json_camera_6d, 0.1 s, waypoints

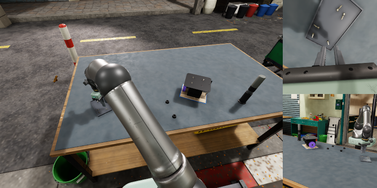R -227 57 835, 10 73 68, 33 -67 67, 20. Base. Camera 694, 0 -70 -71
{"arm": {"position": [-0.227, 0.057, 0.835], "rotation": [-0.938, -0.155, 0.311, 0.332, -0.668, 0.666], "gripper": 0.020}, "base": [0.000, 0.000, 0.000]}

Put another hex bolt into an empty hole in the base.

{"arm": {"position": [-0.237, 0.067, 0.842], "rotation": [-0.942, -0.140, 0.305, 0.315, -0.680, 0.662], "gripper": 0.020}, "base": [0.000, 0.000, 0.000]}
